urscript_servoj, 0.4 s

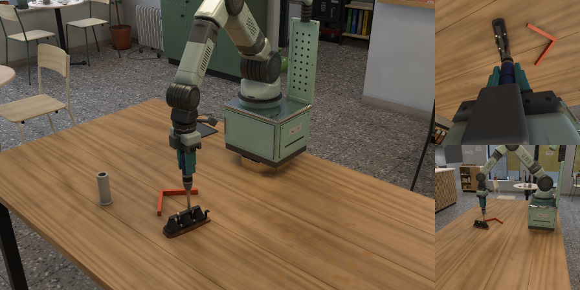R joints -11 37 2 104 -2 39 24, 471 71 198, 0 0 -100, -18 -98 0, 31. Camera 1294 986 883, -65 -62 -45, -69 73 -1
servoj([-0.1877, 0.6445, 0.0337, 1.8184, -0.0363, 0.6798, 0.4231])
rq_move(171)

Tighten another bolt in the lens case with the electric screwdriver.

servoj([-0.1849, 0.6531, 0.0339, 1.8069, -0.0364, 0.6839, 0.4205])
rq_move(255)
